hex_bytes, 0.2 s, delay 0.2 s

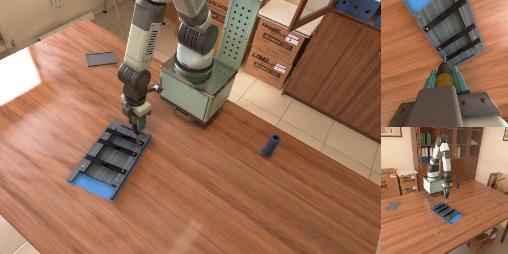R -98 768 609, 0 100 0, -74 0 67, 37. Camera 1703, 10 78 62, 99 -12 0

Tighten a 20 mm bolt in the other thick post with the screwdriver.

80481276C800800800FFF
